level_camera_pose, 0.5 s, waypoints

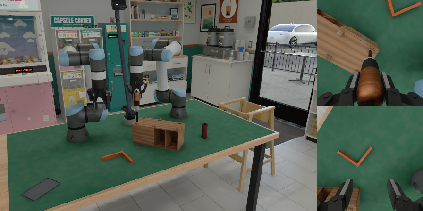R -309 427 1266, 0 100 0, -94 0 33, 55. L -134 433 1478, -1 100 0, -98 -1 -19, 33. Camera 758, 0 32 95, 100 0 0
R423607567500600500406500533055 L466608619499600500402499481033

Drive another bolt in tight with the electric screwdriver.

L466609619499600500402499481000
